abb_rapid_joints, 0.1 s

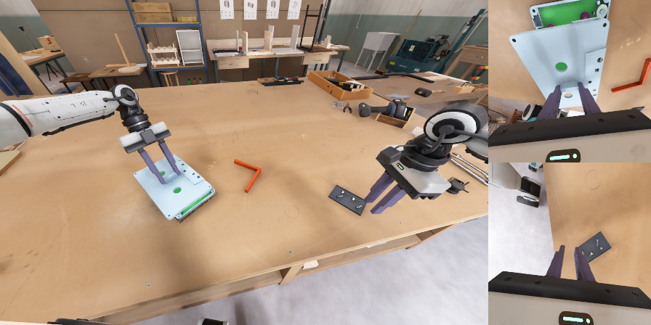R joints 90 62 -90 102 -89 90 -57, 456 -322 113, 0 1 -100, 99 13 0, 25. L joints 96 49 -106 66 -55 92 -112, 484 306 113, -28 -38 -88, 81 -58 -1, 43. Torso joints 304. Base. Camera 152 11 518, 72 9 -68, 13 -99 0
T_ROB_R: MoveAbsJ [90.5,61.6,-89.9,102.1,-89.2,90.3,-56.8], vmax, fine, tool0;
T_ROB_R: g_MoveTo 24.8;
T_ROB_L: MoveAbsJ [95.9,49.5,-106.0,66.0,-55.3,91.7,-111.9], vmax, fine, tool0;
T_ROB_L: g_MoveTo 42.5;
Set_torso [303.6];
Set_base [0.0,0.0,0.0];

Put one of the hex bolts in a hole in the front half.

T_ROB_R: MoveAbsJ [89.0,59.6,-90.1,96.8,-90.2,88.7,-68.1], vmax, fine, tool0;
T_ROB_L: MoveAbsJ [94.3,46.6,-105.7,60.8,-55.5,91.9,-114.3], vmax, fine, tool0;
T_ROB_L: g_MoveTo 33.3;
Set_base [0.0,0.1,0.0];
